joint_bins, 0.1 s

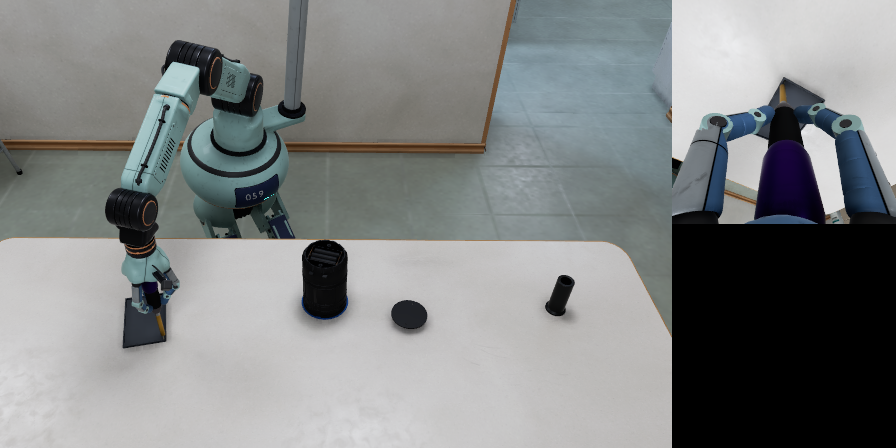R joints 45 40 72 8 59 63, 418 -436 126, 2 -4 -100, -36 -93 3, 22, tips 0 -19 146, 16 11 146, -15 10 146. Torso joints 205. Base. Camera 1341 -573 1109, -62 41 -66, 54 84 1

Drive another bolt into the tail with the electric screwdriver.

129 127 128 128 129 127 45 128 128 128 128 128 128 128 128 127 128 128 128 128
